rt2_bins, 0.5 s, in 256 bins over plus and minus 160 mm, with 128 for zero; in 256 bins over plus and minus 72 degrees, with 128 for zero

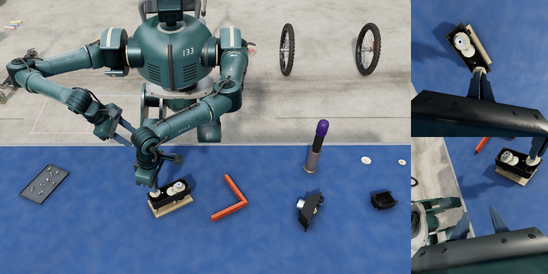R 376 -130 154, -8 59 -81, 96 -17 -21, 45. L 551 -37 112, 0 0 -100, 96 -26 0, 5. Base. Camera 1228 134 1035, -69 -1 -72, -1 100 -1

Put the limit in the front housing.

0 128 128 128 128 128 128 152 128 129 119 127 128 128 245 128 128 128
